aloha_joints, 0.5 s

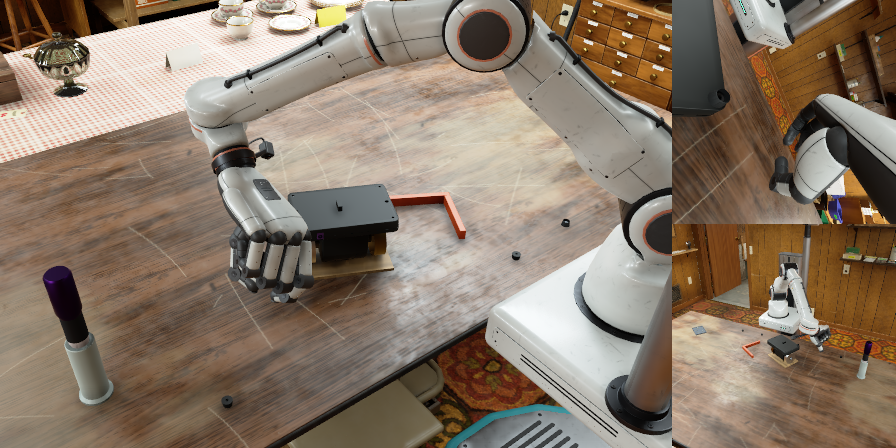R joints -40 43 76 -105 -118 45, 382 461 90, -22 40 -89, -95 -31 9, 11, tips 24 43 155, 25 90 156, 9 62 105, -14 57 94, -30 55 84. Torso joints 428. Camera -271 785 766, 66 -46 -60, -58 -82 0
[-0.700, 0.758, 1.325, -1.838, -2.057, 0.794, 0.08, 0.024, 0.043, 0.155, 0.025, 0.090, 0.156, 0.009, 0.062, 0.105, -0.014, 0.057, 0.094, -0.030, 0.055, 0.084, 0.428]

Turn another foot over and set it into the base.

[-0.783, 0.869, 1.313, -1.704, -1.970, 0.445, 0.08, 0.024, 0.043, 0.155, 0.025, 0.090, 0.156, 0.009, 0.062, 0.105, -0.015, 0.057, 0.094, -0.030, 0.055, 0.084, 0.428]
